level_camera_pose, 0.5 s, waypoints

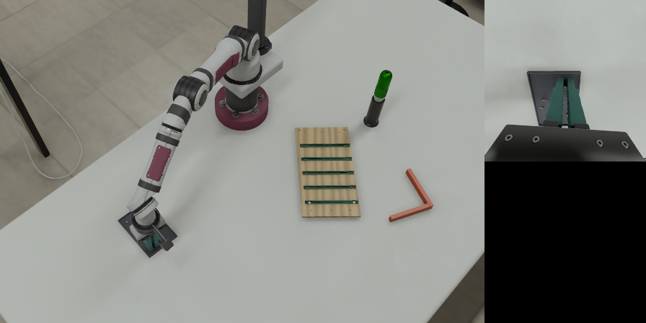R -238 1329 610, -5 100 5, -80 -1 -59, 6. Camera 1345, 0 83 55, 100 0 0
R441832403495600505420499441006

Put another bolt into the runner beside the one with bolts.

R447823404500600500441500419000
